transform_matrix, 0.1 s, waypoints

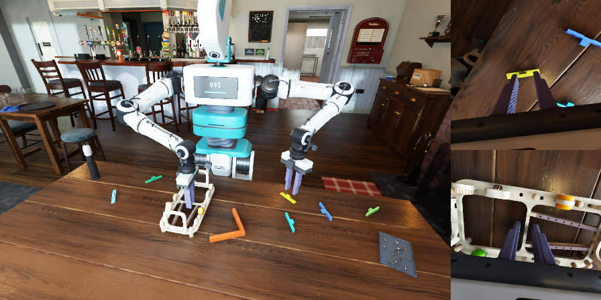R 420 -51 25, -1 0 -100, 100 -2 -1, 24. L 273 378 55, 0 0 -100, 72 70 0, 32. Base. Camera 1105 233 644, -88 -17 -45, -19 98 1
right matrix: 0.016 1.000 -0.006 0.420 1.000 -0.016 0.001 -0.051 0.001 -0.006 -1.000 0.025; gripper: 0.024
left matrix: -0.699 0.715 0.001 0.273 0.715 0.699 0.004 0.378 0.002 0.003 -1.000 0.055; gripper: 0.032
base: 0.000 0.000 0.000

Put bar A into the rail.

right matrix: 0.025 1.000 -0.005 0.420 1.000 -0.025 0.001 -0.051 0.001 -0.005 -1.000 0.038
left matrix: -0.700 0.714 0.000 0.273 0.714 0.700 -0.001 0.378 -0.001 0.000 -1.000 0.056
